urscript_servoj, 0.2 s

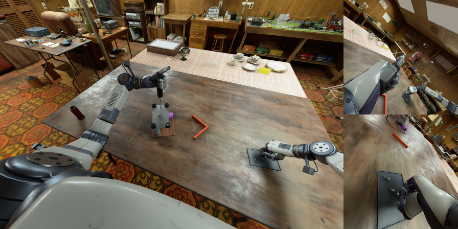R joints 53 58 -76 71 116 -50 -74, 546 -353 8, 0 0 -100, 40 92 0, 0, tips 18 40 105, 19 55 107, 6 45 63, -10 42 56, -22 42 51. L joints 26 34 -1 85 115 -72 19, 565 220 309, -26 -96 -5, -96 26 -5, 0, tips 65 -95 79, 22 -35 62, 5 -31 64, -11 -30 63, -28 -41 73. Torso joints 703. Base. Head 22 49. Camera 121 28 652, 60 24 -76, 37 -93 0
servoj([0.9285, 1.0136, -1.3252, 1.2449, 2.0209, -0.8807, -1.2876]) # right
rq_move(255) # right
set_thumb([0.018, 0.040, 0.105]) # right
set_index([0.019, 0.055, 0.107]) # right
set_middle([0.006, 0.045, 0.063]) # right
set_ring([-0.010, 0.042, 0.056]) # right
set_little([-0.022, 0.042, 0.051]) # right
servoj([0.4569, 0.5960, -0.0245, 1.4783, 2.0140, -1.2509, 0.3243]) # left
rq_move(255) # left
set_thumb([0.065, -0.095, 0.079]) # left
set_index([0.022, -0.035, 0.062]) # left
set_middle([0.005, -0.031, 0.064]) # left
set_ring([-0.011, -0.030, 0.063]) # left
set_little([-0.028, -0.041, 0.073]) # left
set_torso([0.703])
set_base([0.000, 0.000, 0.0000])
set_head([0.3839, 0.8619])

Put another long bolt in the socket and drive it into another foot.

servoj([0.9434, 1.0251, -1.3224, 1.2650, 2.0110, -0.8924, -1.2639]) # right
set_thumb([0.018, 0.045, 0.103]) # right
set_index([0.020, 0.050, 0.105]) # right
set_ring([-0.010, 0.043, 0.056]) # right
set_little([-0.021, 0.042, 0.051]) # right
servoj([0.4547, 0.5896, -0.0246, 1.4636, 2.0176, -1.2556, 0.3152]) # left
set_thumb([0.064, -0.096, 0.080]) # left
set_index([0.022, -0.039, 0.059]) # left
set_middle([0.005, -0.036, 0.057]) # left
set_ring([-0.012, -0.034, 0.058]) # left
set_little([-0.028, -0.041, 0.071]) # left
set_head([0.3820, 0.8622])
